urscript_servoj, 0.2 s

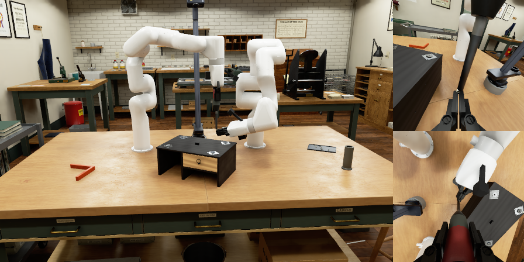R joints 57 -5 6 105 0 80 -28, 260 81 338, 1 1 -100, 100 4 1, 36. L joints 23 -1 -20 154 64 84 -145, 271 104 153, -40 -87 -29, -92 36 17, 2. Camera 1756 -84 585, -96 4 -27, 5 100 -1
servoj([1.0014, -0.0853, 0.1116, 1.8245, 0.0062, 1.3876, -0.4950]) # right
rq_move(153) # right
servoj([0.4053, -0.0088, -0.3473, 2.6877, 1.1147, 1.4663, -2.5282]) # left
rq_move(250) # left

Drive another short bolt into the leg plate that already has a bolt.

servoj([1.0012, -0.0839, 0.1112, 1.8239, 0.0078, 1.3891, -0.4958]) # right
rq_move(255) # right
servoj([0.4046, -0.0143, -0.3477, 2.6926, 1.1144, 1.4677, -2.5283]) # left
rq_move(254) # left
